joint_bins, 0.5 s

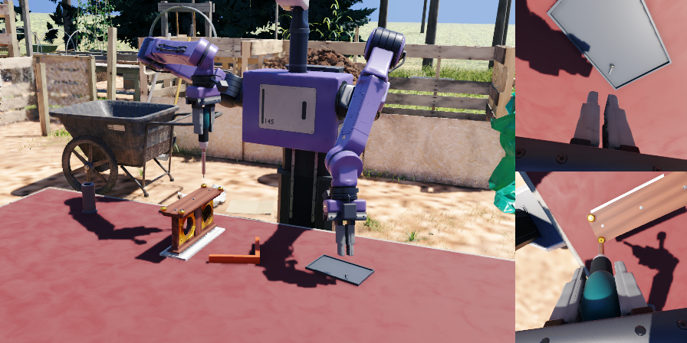R joints 126 45 75 114 82 110 -49, 416 -135 307, 0 0 -100, 98 -18 0, 35. L joints 135 18 2 106 -57 -26 85, 535 343 79, 26 17 -95, -55 83 0, 11. Torso joints 719. Base. Camera 1642 650 593, -86 -43 -27, -45 89 2

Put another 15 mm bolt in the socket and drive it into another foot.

128 127 128 128 128 128 128 67 121 93 103 134 100 174 154 29 128 128 128 128
